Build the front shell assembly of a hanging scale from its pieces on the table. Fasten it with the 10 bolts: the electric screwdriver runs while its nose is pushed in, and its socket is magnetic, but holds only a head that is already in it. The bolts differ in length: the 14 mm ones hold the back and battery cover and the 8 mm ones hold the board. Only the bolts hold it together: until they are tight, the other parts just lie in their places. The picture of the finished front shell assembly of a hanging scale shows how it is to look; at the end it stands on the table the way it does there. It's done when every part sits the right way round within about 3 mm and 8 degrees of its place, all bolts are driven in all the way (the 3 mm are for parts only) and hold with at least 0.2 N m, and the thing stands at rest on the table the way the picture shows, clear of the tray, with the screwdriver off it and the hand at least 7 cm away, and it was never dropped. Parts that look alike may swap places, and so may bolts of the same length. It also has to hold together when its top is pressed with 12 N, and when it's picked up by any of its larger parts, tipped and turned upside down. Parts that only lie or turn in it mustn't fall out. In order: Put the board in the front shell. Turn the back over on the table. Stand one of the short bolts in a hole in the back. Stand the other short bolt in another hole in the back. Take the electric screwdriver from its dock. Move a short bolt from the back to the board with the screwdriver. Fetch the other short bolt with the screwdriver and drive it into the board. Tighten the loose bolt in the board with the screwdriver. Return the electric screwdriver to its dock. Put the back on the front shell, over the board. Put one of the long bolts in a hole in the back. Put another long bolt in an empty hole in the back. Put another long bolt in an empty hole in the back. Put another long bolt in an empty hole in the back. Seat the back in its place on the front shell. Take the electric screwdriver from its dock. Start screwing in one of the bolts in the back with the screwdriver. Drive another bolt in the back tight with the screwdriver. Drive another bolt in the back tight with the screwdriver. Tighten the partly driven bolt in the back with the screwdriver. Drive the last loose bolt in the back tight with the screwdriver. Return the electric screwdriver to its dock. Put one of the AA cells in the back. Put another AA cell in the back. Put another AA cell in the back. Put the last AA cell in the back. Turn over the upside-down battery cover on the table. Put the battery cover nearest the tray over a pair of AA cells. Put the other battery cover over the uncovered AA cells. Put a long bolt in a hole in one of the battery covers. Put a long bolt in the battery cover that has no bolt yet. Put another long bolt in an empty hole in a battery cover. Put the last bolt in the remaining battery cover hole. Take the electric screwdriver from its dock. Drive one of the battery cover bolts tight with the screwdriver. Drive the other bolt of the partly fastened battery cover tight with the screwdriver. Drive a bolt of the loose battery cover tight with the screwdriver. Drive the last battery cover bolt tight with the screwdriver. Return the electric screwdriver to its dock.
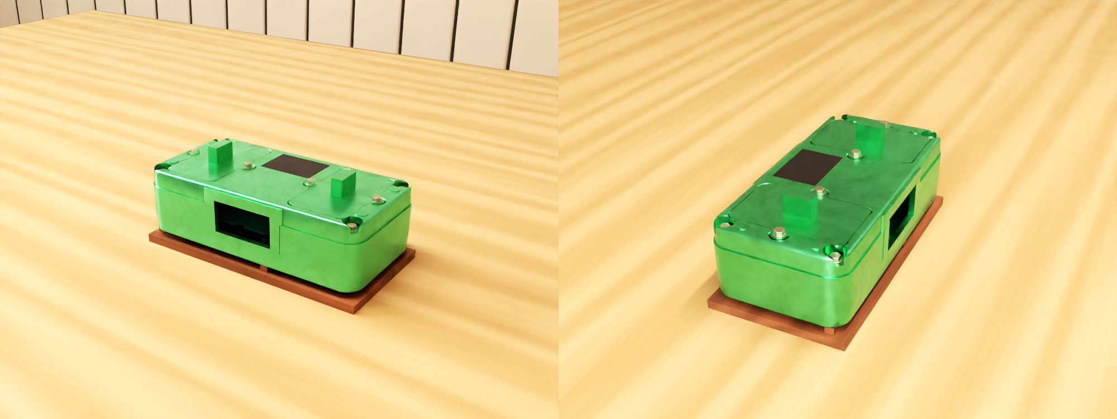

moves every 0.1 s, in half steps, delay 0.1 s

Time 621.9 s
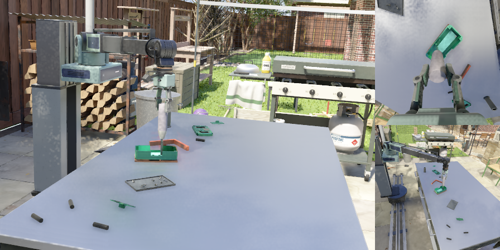C513 R480588685501600499424501565037e469532707

R500508500
R500510500
R500512500
hold
hold
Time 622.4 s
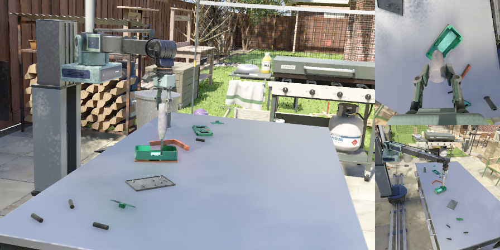C513 R480588685501600499424501565037e469532707

R501512498
hold
hold
R500512500
hold
